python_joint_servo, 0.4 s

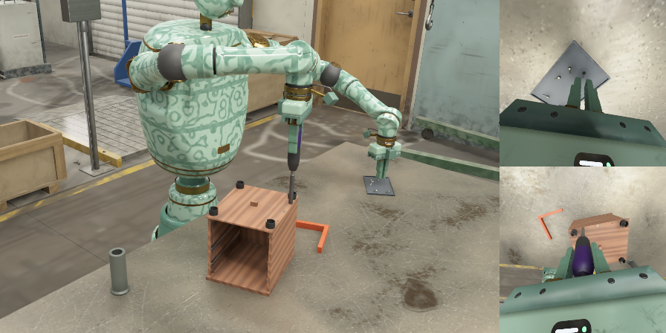R joints 118 30 -105 72 -108 112 -17, 577 -210 345, 1 0 -100, 34 -94 0, 31. L joints 71 54 -85 66 -121 81 145, 522 445 31, 0 -1 -100, 41 91 -1, 8. Torso joints 322. Base. Camera 1248 -1213 809, -58 71 -40, 77 64 3
right.servo_j([2.066, 0.520, -1.829, 1.248, -1.891, 1.949, -0.293])
right.gripper.move(0.031)
left.servo_j([1.232, 0.939, -1.476, 1.148, -2.114, 1.414, 2.532])
left.gripper.move(0.008)
torso.move(0.322)
base.move(0.000, 0.000, 0.000)

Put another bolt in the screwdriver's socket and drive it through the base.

right.servo_j([2.076, 0.516, -1.831, 1.240, -1.887, 1.962, -0.303])
right.gripper.move(0.021)
left.servo_j([1.201, 0.921, -1.471, 1.119, -2.106, 1.378, 2.523])
left.gripper.move(0.009)
